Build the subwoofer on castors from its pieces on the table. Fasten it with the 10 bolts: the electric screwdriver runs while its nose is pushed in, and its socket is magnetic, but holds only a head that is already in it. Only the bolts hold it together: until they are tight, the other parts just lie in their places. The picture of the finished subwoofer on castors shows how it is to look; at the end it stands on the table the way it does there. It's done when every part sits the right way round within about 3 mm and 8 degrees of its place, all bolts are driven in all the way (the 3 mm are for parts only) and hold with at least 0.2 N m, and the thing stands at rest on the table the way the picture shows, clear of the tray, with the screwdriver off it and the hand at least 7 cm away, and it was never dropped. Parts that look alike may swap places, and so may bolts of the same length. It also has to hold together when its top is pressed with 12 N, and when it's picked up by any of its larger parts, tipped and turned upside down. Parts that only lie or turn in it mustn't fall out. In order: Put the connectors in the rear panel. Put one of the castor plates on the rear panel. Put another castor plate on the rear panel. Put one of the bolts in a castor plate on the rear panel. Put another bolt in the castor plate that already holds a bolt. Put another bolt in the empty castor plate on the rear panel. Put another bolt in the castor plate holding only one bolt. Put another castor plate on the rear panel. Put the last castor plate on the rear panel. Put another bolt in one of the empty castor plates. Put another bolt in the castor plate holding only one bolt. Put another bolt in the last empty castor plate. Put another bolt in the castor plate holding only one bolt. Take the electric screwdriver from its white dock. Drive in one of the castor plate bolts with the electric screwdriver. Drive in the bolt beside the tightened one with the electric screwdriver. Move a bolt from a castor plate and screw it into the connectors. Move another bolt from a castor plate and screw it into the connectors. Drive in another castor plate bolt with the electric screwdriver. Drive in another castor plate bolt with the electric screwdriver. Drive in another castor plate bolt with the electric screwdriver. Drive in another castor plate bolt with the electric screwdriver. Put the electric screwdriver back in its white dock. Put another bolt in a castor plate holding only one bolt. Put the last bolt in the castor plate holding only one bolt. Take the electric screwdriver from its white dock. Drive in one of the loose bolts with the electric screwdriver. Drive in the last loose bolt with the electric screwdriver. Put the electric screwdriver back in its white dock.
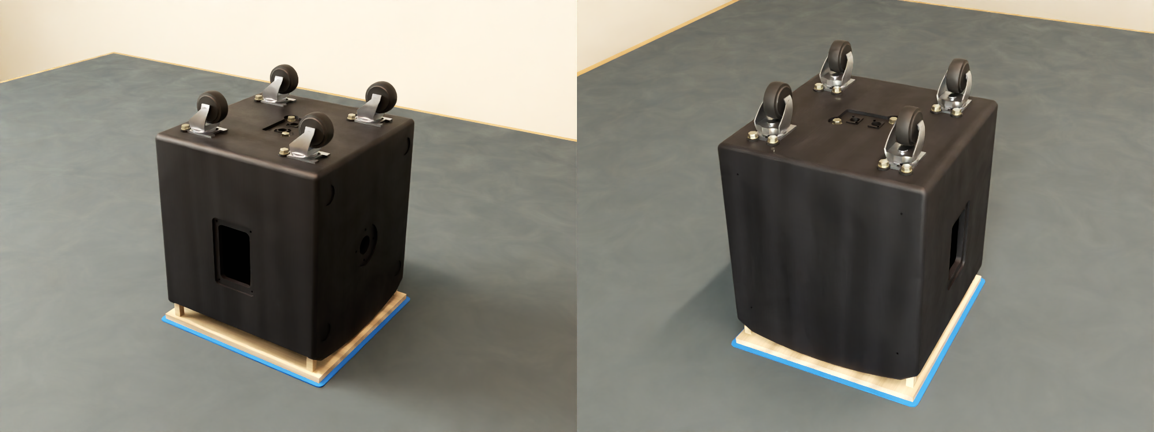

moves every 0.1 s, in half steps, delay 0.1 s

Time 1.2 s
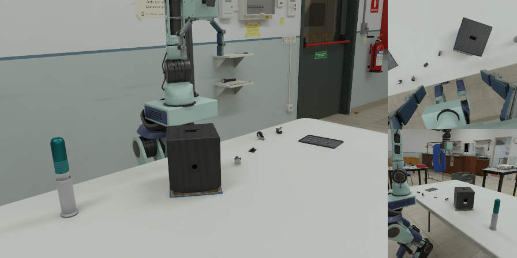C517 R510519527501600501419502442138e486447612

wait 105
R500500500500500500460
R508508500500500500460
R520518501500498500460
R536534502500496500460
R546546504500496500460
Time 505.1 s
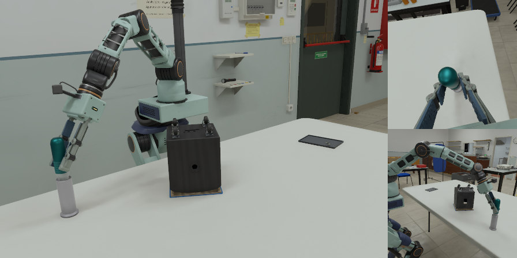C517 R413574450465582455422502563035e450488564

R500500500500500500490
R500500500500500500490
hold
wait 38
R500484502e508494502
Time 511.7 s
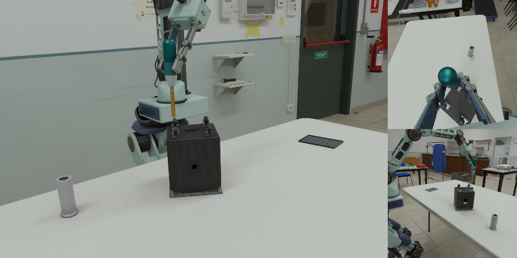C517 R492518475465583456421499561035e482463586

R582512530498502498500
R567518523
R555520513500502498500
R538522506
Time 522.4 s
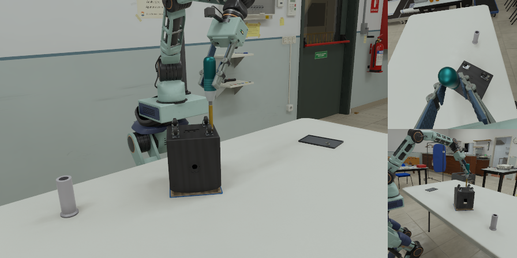C517 R512531480464582455422501563035e489466583

R504498498
R504498496
hold
R498498500
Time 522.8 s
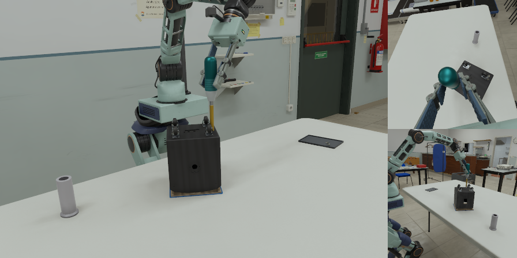C517 R513531479464582455422501563035e490467582

R496498500
R494498500
R494498500
hold
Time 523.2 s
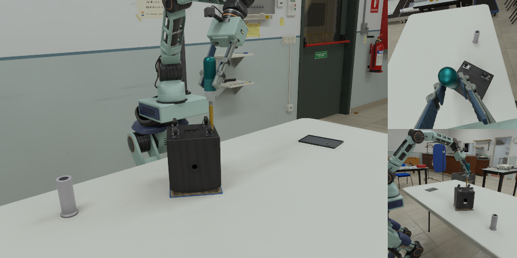C517 R512531479465582455422501563035e489466583

R498498502
R500498504
hold
R504498502
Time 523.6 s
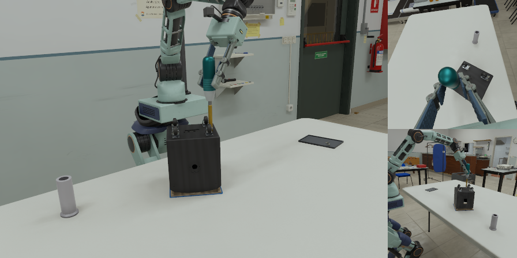C517 R512531480465582455422501563035e489466583

hold
R504498498
R502500498
R500500498
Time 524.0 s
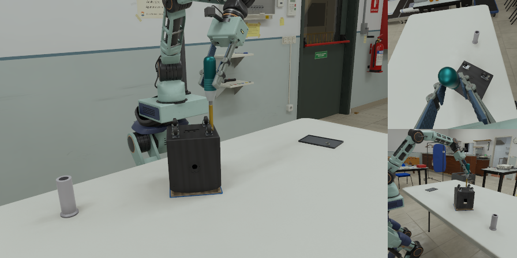C517 R513531479465582455422501563035e490466583

R498500500
R498500502
hold
R500502500
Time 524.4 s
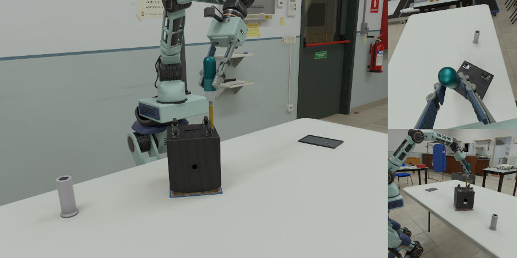C517 R513531479465582455422502563035e489466583

R500502500
hold
hold
hold
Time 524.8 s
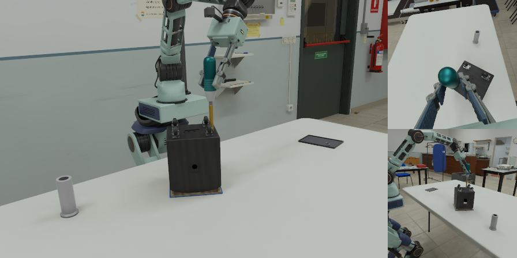C517 R513531479465582455422502563035e489466583

hold
hold
hold
hold
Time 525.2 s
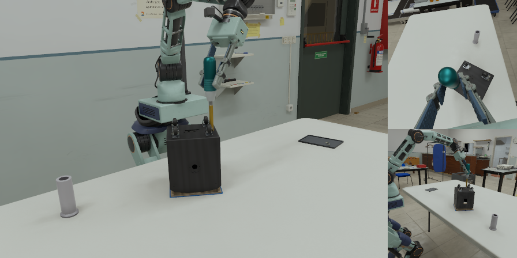C517 R513531479465582455422502563035e489466583

hold
hold
hold
R500500502
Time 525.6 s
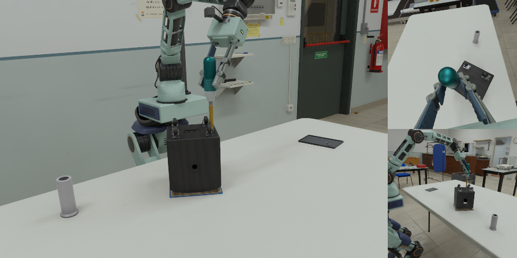C517 R513531479465582455422502563035e489466583

R500498504
R498498502
hold
R498500496
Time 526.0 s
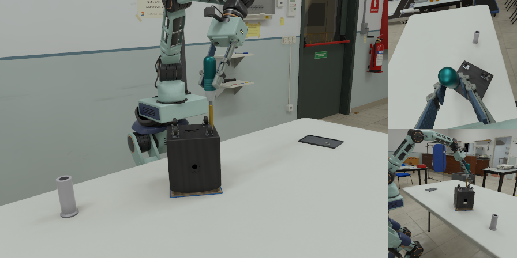C517 R512531480465582455422501563035e489466583

hold
R500500498
R502498500
hold
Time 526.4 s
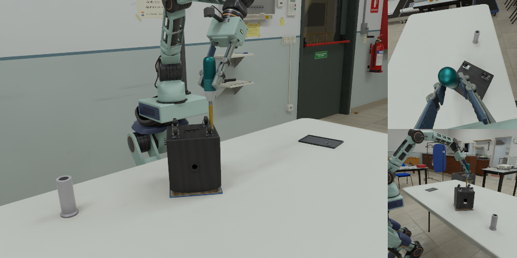C517 R512531479465582455422501563035e489466583

R504498500
hold
R502498502
R500498504
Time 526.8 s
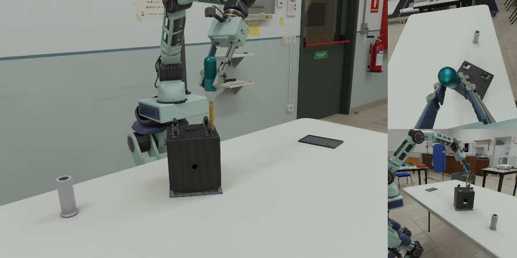C517 R513531479464582455422501563035e490467582

hold
R498498504
R496498502
R496498498
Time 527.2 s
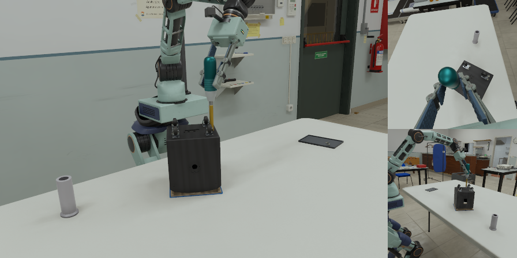C517 R513531480465582455422501563035e489466583

hold
R502500498
hold
R504500500
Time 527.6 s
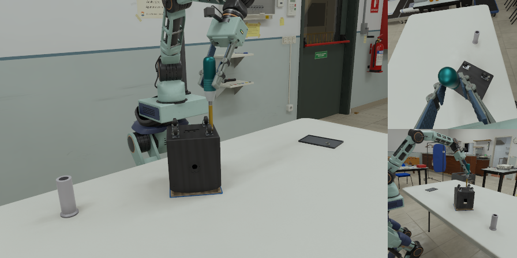C517 R512531479464582455422501563035e489466583

R502502500
hold
R500502502
hold
